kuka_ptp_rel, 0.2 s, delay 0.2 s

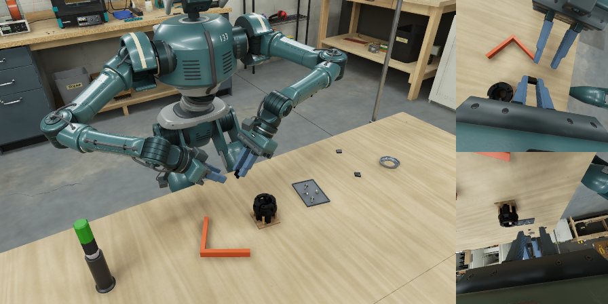R joints 59 58 -67 105 113 -58 122, 438 -130 148, 0 76 -65, -100 0 0, 30. L joints 83 23 -91 94 -85 53 -17, 455 -70 154, 1 -58 -81, -100 -8 4, 18. Torso joints 362. Base. Camera 1119 -418 721, -75 35 -56, 46 89 -5

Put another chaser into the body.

R: PTP_REL {A1 4.92, A2 -0.96, A3 -3.25, A4 3.85, A5 -10.25, A6 -8.24, A7 4.39}
L: PTP_REL {A1 1.58, A2 -3.46, A3 -3.13, A4 -7.00, A5 -2.01, A6 4.55, A7 6.68}
L: GRIP(8.9)
